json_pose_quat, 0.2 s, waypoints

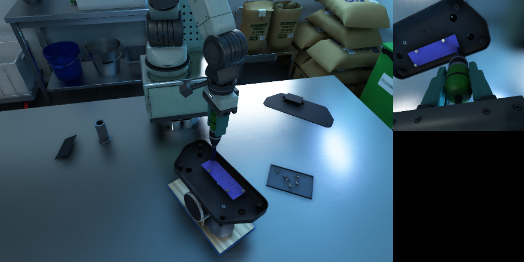R 371 56 1021, 0 -2 -100, -97 -23 0, 36. Camera 883 -114 1517, -70 16 -69, 20 98 2
{"arm": {"position": [0.371, 0.056, 1.021], "rotation": [0.006, 0.783, -0.622, 0.007], "gripper": 0.036}}

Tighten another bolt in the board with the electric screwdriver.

{"arm": {"position": [0.371, 0.056, 1.017], "rotation": [0.006, 0.783, -0.623, 0.007], "gripper": 0.026}}
